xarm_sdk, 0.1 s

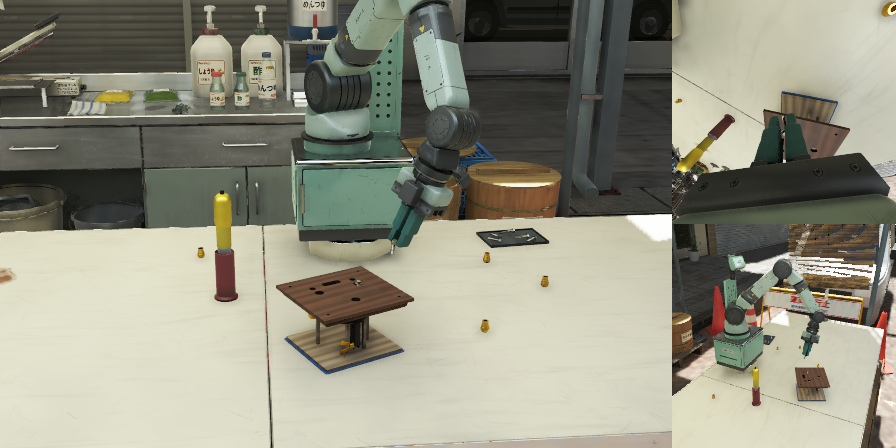R 413 46 174, -11 -36 -93, 73 60 -32, 11. Camera 1838 -210 707, -94 9 -33, 9 100 1
arm.set_servo_cartesian([413.0, 46.5, 174.5, -161.0, 11.8, 133.2])
arm.set_gripper_position(97)

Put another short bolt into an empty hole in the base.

arm.set_servo_cartesian([452.5, 13.8, 171.5, -166.5, 17.8, 128.8])
arm.set_gripper_position(0)
